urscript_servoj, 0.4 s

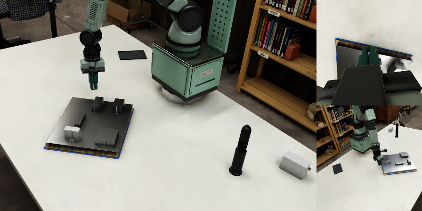R joints 22 47 -2 120 32 16 54, 374 -170 834, 4 11 -99, -95 32 0, 6. Camera 1040 1032 1687, -54 -62 -57, -78 62 7
servoj([0.3920, 0.8164, -0.0370, 2.1005, 0.5642, 0.2707, 0.9373])
rq_move(238)

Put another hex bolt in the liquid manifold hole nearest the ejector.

servoj([0.1253, 0.8476, -0.1278, 1.9922, 0.7535, 0.3233, 1.3123])
rq_move(244)
